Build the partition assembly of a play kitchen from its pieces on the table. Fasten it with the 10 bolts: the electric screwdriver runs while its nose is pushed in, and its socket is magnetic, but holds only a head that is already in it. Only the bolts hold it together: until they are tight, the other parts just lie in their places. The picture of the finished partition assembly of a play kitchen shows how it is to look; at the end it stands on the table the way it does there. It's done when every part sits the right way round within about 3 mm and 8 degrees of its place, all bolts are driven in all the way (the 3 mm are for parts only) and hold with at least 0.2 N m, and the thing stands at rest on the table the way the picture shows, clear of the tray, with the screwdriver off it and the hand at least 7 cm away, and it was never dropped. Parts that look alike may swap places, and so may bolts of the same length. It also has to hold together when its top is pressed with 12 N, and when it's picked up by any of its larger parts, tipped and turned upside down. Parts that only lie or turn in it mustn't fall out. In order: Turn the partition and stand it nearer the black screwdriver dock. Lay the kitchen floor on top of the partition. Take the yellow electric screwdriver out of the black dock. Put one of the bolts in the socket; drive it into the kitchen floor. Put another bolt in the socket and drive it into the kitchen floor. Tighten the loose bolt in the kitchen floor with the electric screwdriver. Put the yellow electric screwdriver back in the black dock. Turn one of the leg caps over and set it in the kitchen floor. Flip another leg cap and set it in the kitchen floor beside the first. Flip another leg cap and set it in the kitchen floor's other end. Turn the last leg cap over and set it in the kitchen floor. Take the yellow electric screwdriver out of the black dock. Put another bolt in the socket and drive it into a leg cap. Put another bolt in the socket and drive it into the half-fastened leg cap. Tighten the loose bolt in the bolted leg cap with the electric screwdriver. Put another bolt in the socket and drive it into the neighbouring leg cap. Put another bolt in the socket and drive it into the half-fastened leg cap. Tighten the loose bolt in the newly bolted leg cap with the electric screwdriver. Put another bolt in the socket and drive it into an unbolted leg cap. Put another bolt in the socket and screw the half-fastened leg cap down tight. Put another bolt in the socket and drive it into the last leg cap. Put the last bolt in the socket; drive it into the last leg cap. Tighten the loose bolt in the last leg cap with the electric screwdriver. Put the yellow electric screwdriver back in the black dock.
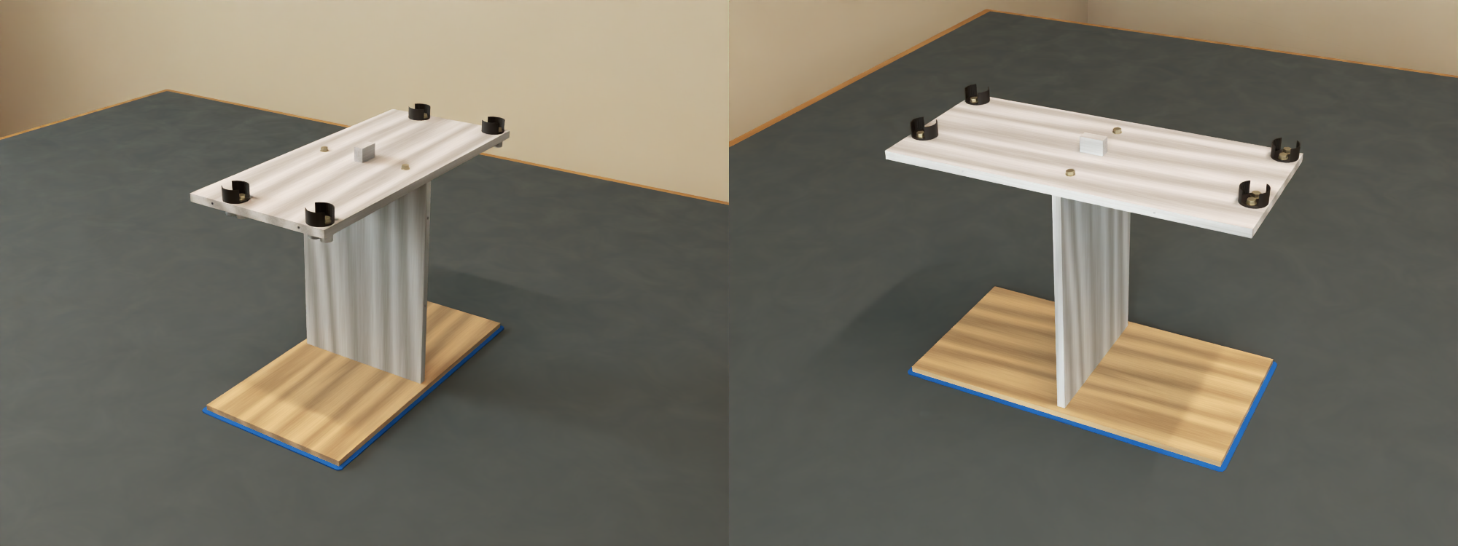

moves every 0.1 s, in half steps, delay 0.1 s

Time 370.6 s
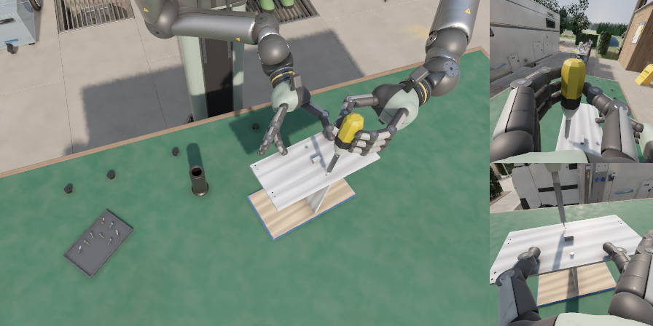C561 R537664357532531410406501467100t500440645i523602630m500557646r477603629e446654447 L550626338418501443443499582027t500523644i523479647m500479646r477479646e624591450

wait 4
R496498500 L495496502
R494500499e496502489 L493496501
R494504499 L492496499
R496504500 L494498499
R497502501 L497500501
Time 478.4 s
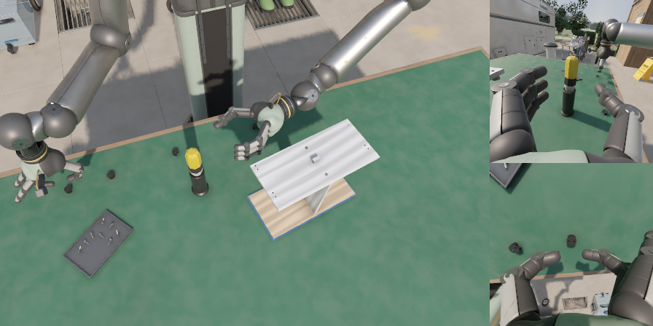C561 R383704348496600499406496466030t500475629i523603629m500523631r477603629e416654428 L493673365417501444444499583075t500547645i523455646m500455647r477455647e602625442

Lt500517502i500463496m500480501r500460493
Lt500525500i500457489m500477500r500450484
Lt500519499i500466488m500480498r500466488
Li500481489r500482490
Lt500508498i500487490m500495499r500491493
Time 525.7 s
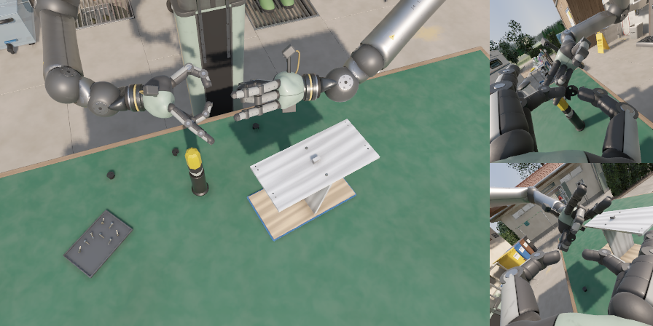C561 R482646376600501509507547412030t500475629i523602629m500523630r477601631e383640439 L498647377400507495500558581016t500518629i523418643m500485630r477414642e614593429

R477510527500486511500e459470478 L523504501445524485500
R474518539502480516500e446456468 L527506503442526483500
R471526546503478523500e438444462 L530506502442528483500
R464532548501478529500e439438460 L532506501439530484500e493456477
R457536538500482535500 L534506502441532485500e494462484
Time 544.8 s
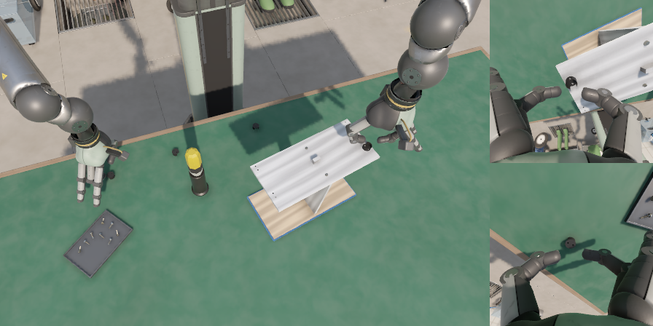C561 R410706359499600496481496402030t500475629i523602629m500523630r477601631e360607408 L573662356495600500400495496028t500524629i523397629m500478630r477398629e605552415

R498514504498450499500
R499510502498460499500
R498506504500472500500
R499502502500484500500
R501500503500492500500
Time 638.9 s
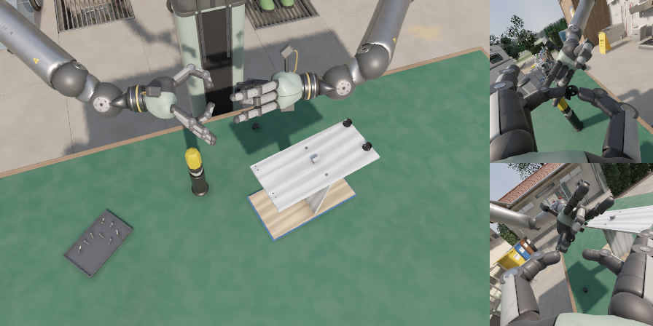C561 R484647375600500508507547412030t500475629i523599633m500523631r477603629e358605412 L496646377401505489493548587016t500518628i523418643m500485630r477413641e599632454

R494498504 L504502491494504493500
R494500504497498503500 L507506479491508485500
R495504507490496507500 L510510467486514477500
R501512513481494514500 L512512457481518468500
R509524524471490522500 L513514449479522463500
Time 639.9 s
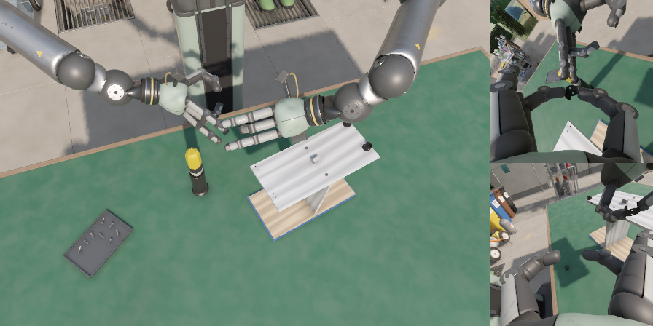C561 R490660384592537515513507401030t500475629i523599633m500523631r477603629e361607405 L503654356416554510546561564016t500518628i523418643m500485630r477413641e594605414

R537566536450480539500 L519510452480524456500e454404421
R537568536451478537500 L521510452480526456500
R533570534453478538500 L523508453480526456500e436404437
R534570532456478542500i500504496 L522508455482524457500
R534568532457476543500 L524506456482524457500e420424454
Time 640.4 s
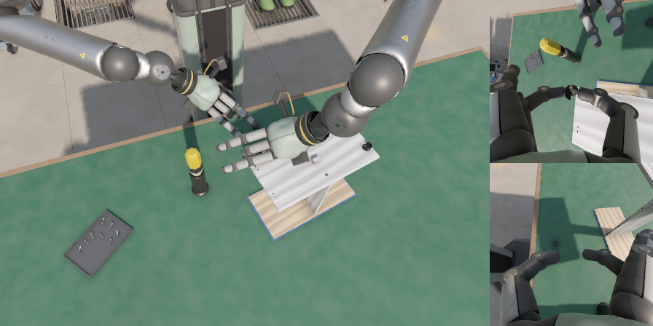C561 R498678392572569508534474410030t500475629i523598633m500523631r477603629e373621402 L508658343443581514578548540016t500518628i523418643m500485630r477413641e582585399

R533564530464472543500e607564470 L522510459482526457500e414430462
R532560527469470545500 L523508458482526457500
R531554524475466548500i500504496e657538435 L521510461483524460500
R532548523483464549500e686512409 L519514467484522462500
R529536515491468546500i500506494e687470392 L516514474487518470500
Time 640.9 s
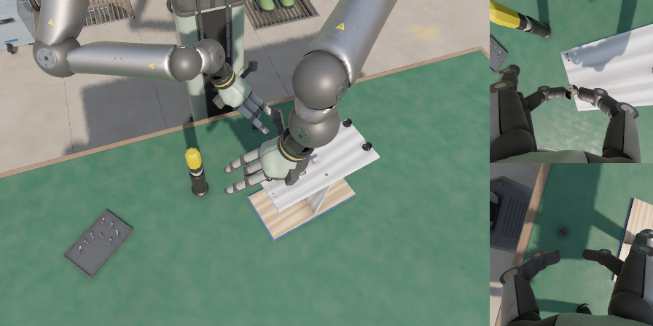C561 R507697401535594497573471438030t500475629i523598633m500523631r477603629e414638387 L516662329486599506598514511016t500518628i523418643m500485630r477413641e555568389

R520526509495474541500e667432392 L512512483492512479500
R511520505498478534500e638420414 L508512492495508487500
R505514504501484527500i500504496e600436450 L502510501497504492500
R503508503501492518500e565460476 L498508504
R501502503500496509500
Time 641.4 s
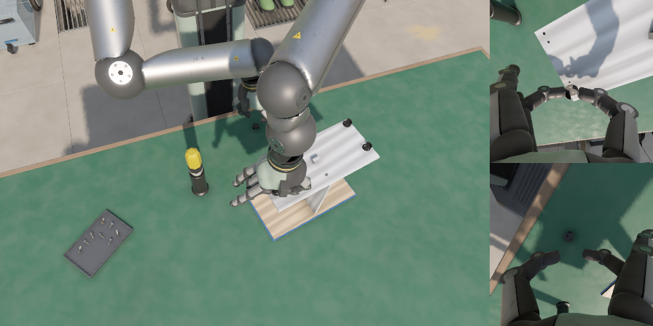C561 R511704402505600498590494456030t500475629i523599632m500523631r477603629e446622369 L519665325501600501600499502016t500518628i523418643m500485630r477413641e547569388

hold
hold
Ri500504496
hold
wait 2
Ri500504496
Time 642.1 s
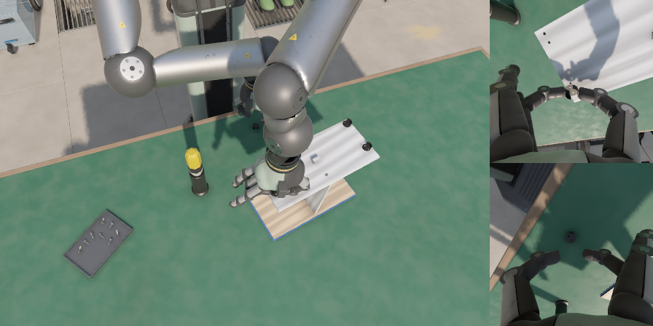C561 R511704402503600498590496457030t500475629i523597634m500523631r477603629e447622369 L518666325501600501600499502016t500518628i523418643m500485630r477413641e547569388

hold
hold
hold
Ri500504496
hold
hold
hold
Ri500504496
hold
hold
hold
hold
Ri500504496
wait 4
Ri500504497
hold
hold
Ri500504496
hold
Ri500504497
hold
hold
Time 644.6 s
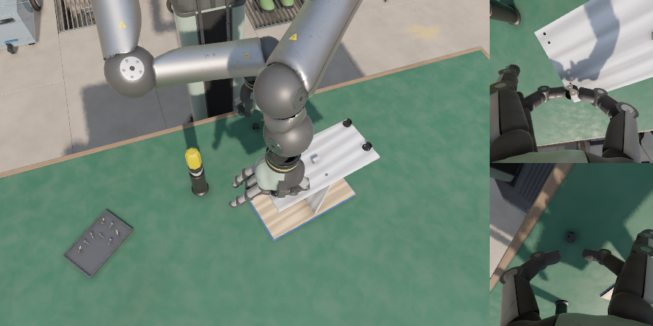C561 R511704402503600498590496457030t500475629i523600631m500523631r477603629e447622369 L518666325501600501600499502016t500518628i523418643m500485630r477413641e547569388

Ri500501499
hold
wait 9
L502504505504502500500
L502508505510500498500
L500508504512500499500e429520502
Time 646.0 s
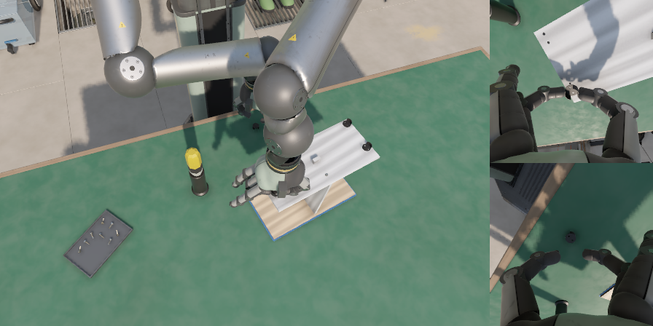C561 R511704402503600498590496457030t500475629i523602629m500523631r477603629e447622369 L519666325501600504600499501016t500518628i523418643m500485630r477413641e542571388

L498506504509500500500
L499502502
Le481508503
L502500505e496500500
L503500508
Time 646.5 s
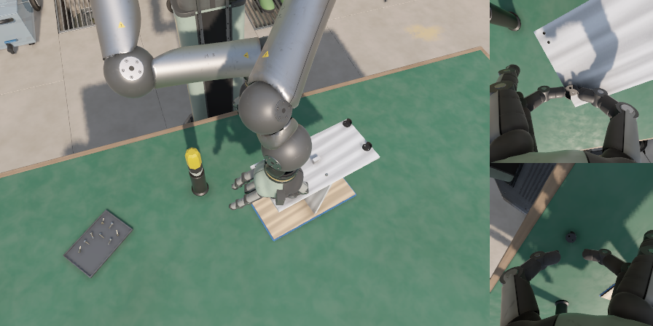C561 R511704402503600498590496457030t500475629i523602629m500523631r477603629e447621369 L518668325502600509600498502016t500518628i523418643m500485630r477413641e534573389

Lt500499500m500502499r500498499
L502496505500500500500t500501500m500501500r500499500
Lm500499500
hold
Lt500501500m500499500
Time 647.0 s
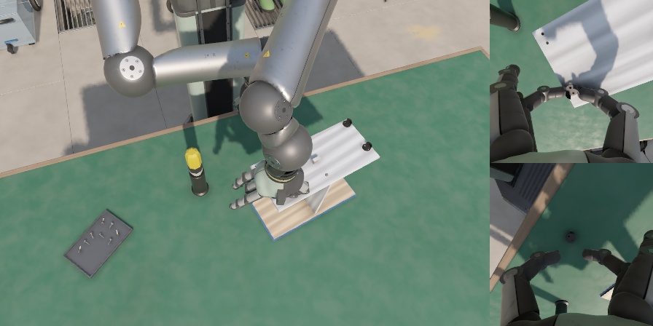C561 R511704402503600498590496457030t500475629i523602629m500523631r477603629e447621369 L519668325502600509600498502018t500519629i523418643m500484630r477413641e534573389

Lt500502500i500499499m500498500r500498499
Lt500505500m500496500
Lt500504500
L500498504i500491495r500493495
Lt500501500i500488493r500489492
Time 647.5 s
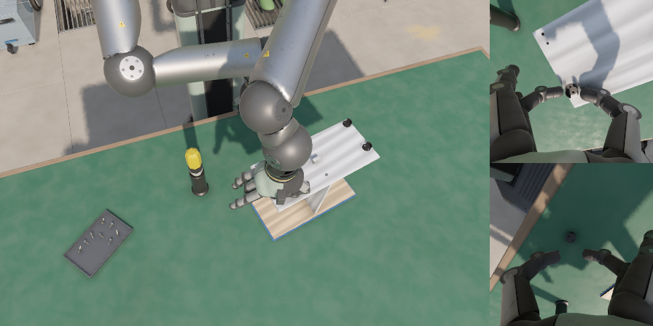C561 R511704402503600498590496457030t500475629i523602629m500523631r477603629e447621369 L519668325502600509600498502025t500523629i523417642m500480630r477412641e534573389

Li500487492m500499500r500490492
Li500488491r500491493
L502496505r500496496
L502494505i500494495r500493494
L502488505r500496496
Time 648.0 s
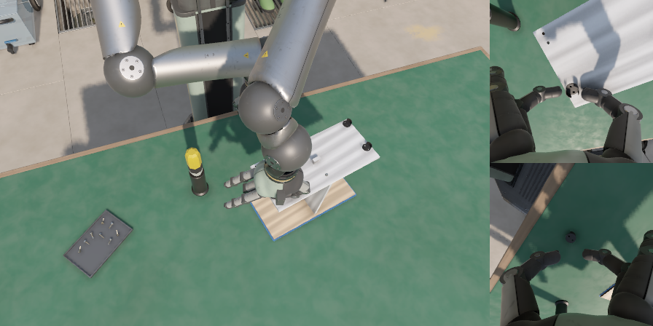C561 R511704402503600498590496457030t500475629i523602629m500523631r477603629e447621369 L518668325502600509600498502027t500523628i523401632m500479630r477402633e534573389

L501480507
L501476507r500498498
L501474507e505482498
L502478505
hold
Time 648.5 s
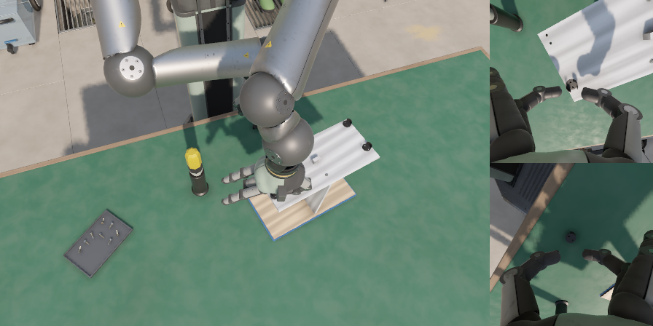C561 R511704402503600498590496457030t500475629i523602629m500523631r477603629e447621369 L519662325502600509600498501027t500523629i523397629m500479630r477398629e537568388

hold
hold
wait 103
R501500503500496500500
R501500503500490500500e505490489
R501502503500480500500e509474480
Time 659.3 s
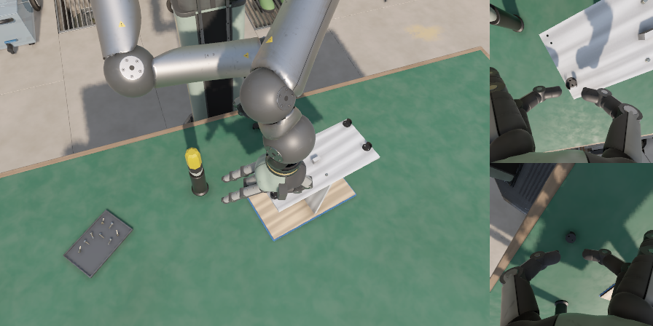C561 R511704402503600498591496458030t500475629i523602629m500523631r477603629e447621369 L519662325502600509600498502027t500523629i523397629m500479630r477397629e537568388

R503504503501466498500e514460473
R503506503501454498500e522448470
R500508504501446498500e525452474
R500510504500440500500
R502510505500440500500
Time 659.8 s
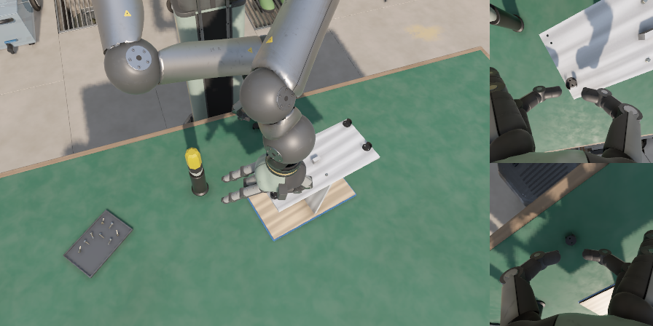C561 R511706402505600500600495492030t500475629i523602629m500523631r477603629e452611363 L519662325502600509600498502027t500523629i523397629m500479630r477397629e537568388

R502508505500440500500
R500510504500440500500
R502510505500442500500
R503508503499450502500
R501506503499462502500
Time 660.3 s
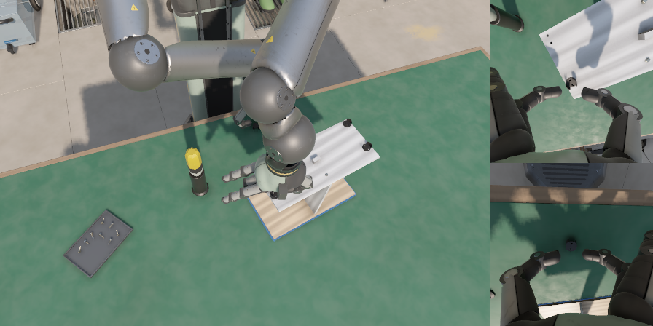C561 R512709403504600502588496547030t500475629i523602629m500523631r477603629e456608362 L519662325502600509600498502027t500523629i523397629m500479630r477398629e537568388

R500504504500474500500
R500502504500484500500
hold
hold
hold
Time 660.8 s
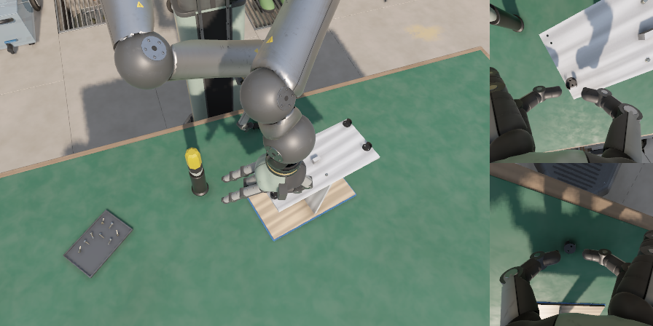C561 R512711404502600503575496566030t500475629i523602629m500523631r477603629e458607362 L519662325502600509600498502027t500523629i523397629m500479630r477398629e537568388

hold
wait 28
R499500502498502499500
R500506500498510499500
R502514501500518500500
R502520501500518500500
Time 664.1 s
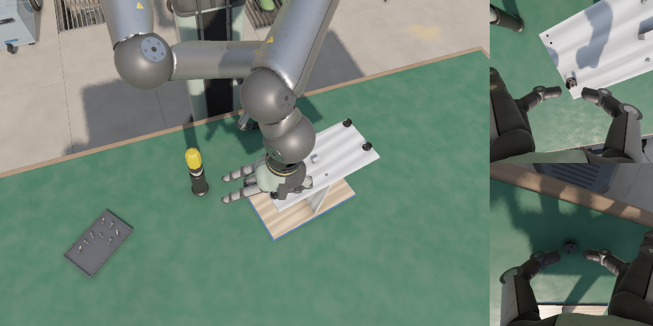C561 R512712403503600502580496560030t500475629i523602629m500523631r477603629e457609363 L519662325502600509600498502027t500523629i523397629m500479630r477397629e537568388

R499522502500514500500
R499516502
R499508502
R501502503
hold
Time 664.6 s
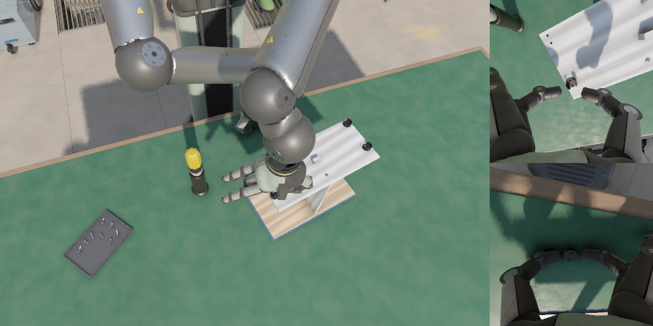C561 R512716403503600502583496555030t500475629i523602629m500523631r477603629e457611364 L519662325502600509600498502027t500523629i523397629m500479630r477397629e537568388

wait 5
R499500502
hold
R499502502
Rt500501500m500498500
Rt500504501m500495500
hold
Rm500495500
R503500503t500503500m500495500
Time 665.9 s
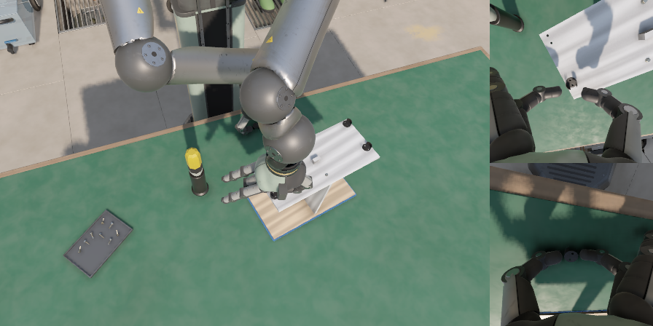C561 R512716403503600502583497555024t500478629i523602629m500519631r477603629e456611364 L519662325502600509600498502027t500523629i523397629m500479630r477398629e537568388

Rt500503500m500495500
Rt500503500
Rt500504500m500498500
Rt500500499m500499499
R501500503t500501499i500497503m500495498r500496503
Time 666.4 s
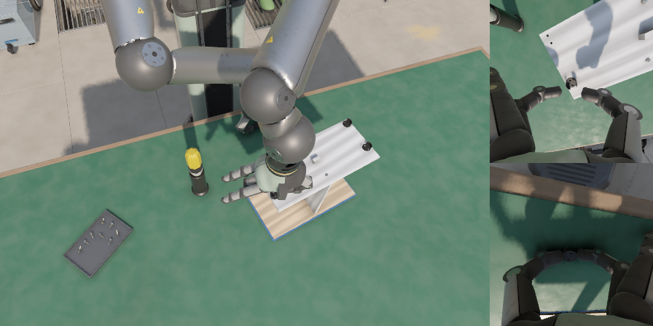C561 R512716403503600502583497555017t500480629i523602629m500515631r477603629e457611364 L519662325502600509600498502027t500523629i523397629m500479630r477397629e537568388

Rt500502499i500494505m500495497r500494505
Rt500503499i500494505m500494498r500494505
Ri500494505r500494505
Ri500494505r500494505
Rt500504499i500494505r500493505
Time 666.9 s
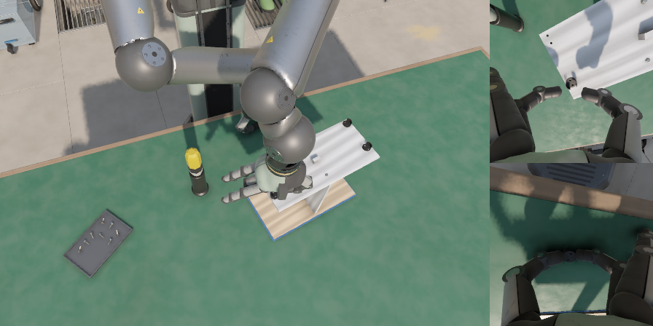C561 R512716403503600502583496555016t500480628i523597634m500513630r477596634e457611364 L519662325502600509600498502027t500523629i523397629m500479630r477398629e537568388

Ri500495503e453558528
Rr500493504
Ri500498501r500493504
R498494499i500493504r500493504
R500482500r500493504 L502498505
